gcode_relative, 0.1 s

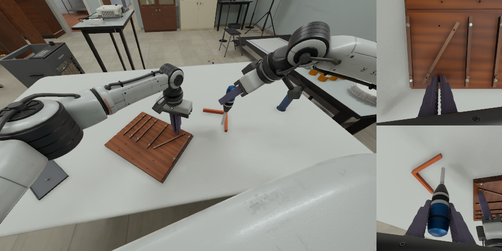R 461 -299 185, 51 18 -84, -33 94 0, 37. L 497 -99 37, 0 1 -100, 66 75 0, 6. Base. Head -20 50. Camera 143 -27 492, 60 -22 -77, -34 -94 0

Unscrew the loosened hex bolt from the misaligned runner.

T1 G91 G1 X0.0 Y0.0 Z0.0 A0.0 B0.0 C0.0 S27.4
T2 G91 G1 X0.0 Y0.1 Z0.0 A-0.4 B0.0 C12.0 S0.0
